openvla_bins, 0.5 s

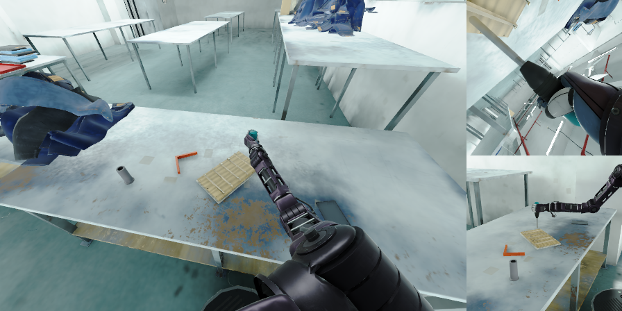R 116 -97 812, 51 -57 64, -86 -30 41, 0, tips 14 38 101, 17 44 103, 4 39 101, -10 40 101, -23 52 92. Base. Head -34 44. Camera 693, 0 -71 -70

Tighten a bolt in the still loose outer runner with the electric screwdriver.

115 125 138 128 128 128 0 128 128 128 128 128 128 128 128 128 128 128 128 128 128 128 128 128 128 128 128
